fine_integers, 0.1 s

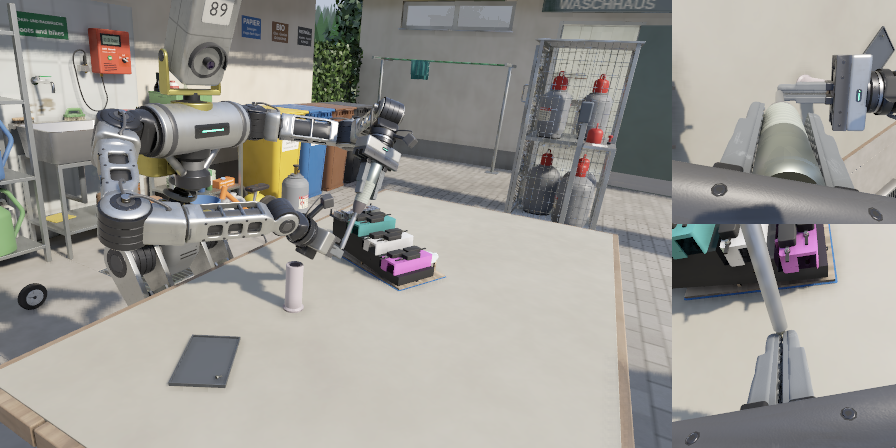R 475 30 115, 20 79 -57, 97 -25 -1, 2. L 502 106 254, 4 -51 -86, -45 -78 44, 34. Base. Camera 963 -850 526, -46 83 -32, 86 51 7
47495,2971,11457,-18814,-14434,-9701,159,50228,10551,25425,25545,-5970,2161,3363,0,0,0

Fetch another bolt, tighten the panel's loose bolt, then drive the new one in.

47560,3177,11935,-18702,-14366,-9844,16,50203,10327,24926,25564,-5961,2142,2368,7,-6,-3
